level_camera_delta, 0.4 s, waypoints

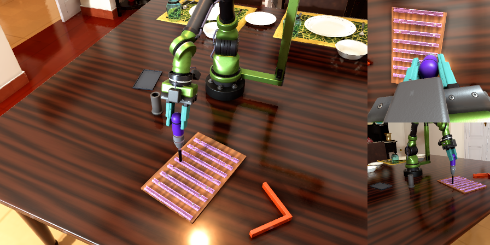R -49 626 682, -13 94 -33, -93 0 36, 35. Camera 819, -3 68 74, 100 4 0

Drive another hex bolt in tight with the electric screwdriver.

R501505500500500500465
